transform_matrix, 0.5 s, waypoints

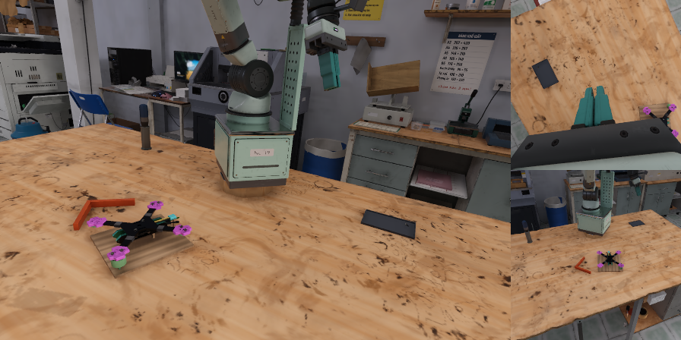R -76 351 1167, -9 38 -92, 87 47 11, 6. Camera 286 953 1220, -29 -88 -37, -96 29 7
matrix: -0.479 0.873 -0.091 -0.076 0.792 0.475 0.383 0.351 0.378 0.112 -0.919 1.167; gripper: 0.006

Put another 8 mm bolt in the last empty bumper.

matrix: -0.267 0.961 -0.068 0.130 0.714 0.245 0.656 0.345 0.647 0.127 -0.752 1.129; gripper: 0.000
